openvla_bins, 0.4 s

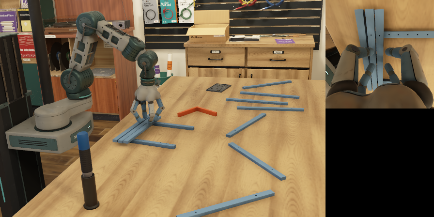R -67 42 1696, -2 91 40, 33 39 -86, 48, tips 0 -34 157, 33 0 157, 0 34 157, -33 0 157. Base. Camera 1400, -5 -94 -32

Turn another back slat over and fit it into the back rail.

125 104 123 119 131 121 88 128 126 128 131 128 128 128 131 128 125 128 128 128 128 128
